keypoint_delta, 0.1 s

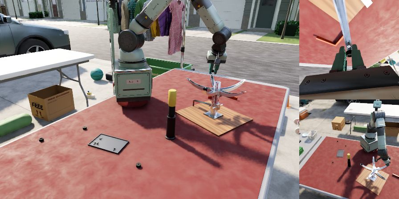R 362 329 1182, 3 91 42, -100 1 6, 18. Camera 548, 0 40 92, 100 -1 0

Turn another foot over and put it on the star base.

R500505499495500500504500500
